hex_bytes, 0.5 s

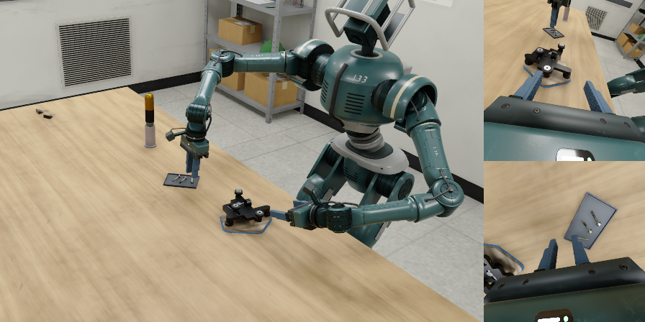R -113 880 1529, -7 100 -5, -55 0 84, 28. L 180 849 1288, -58 37 73, 78 0 62, 80. Base. Camera 948, 3 48 88, 100 -6 0

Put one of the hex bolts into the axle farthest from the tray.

81DB0289C8999223F0BEF80080080080080080044E800800800
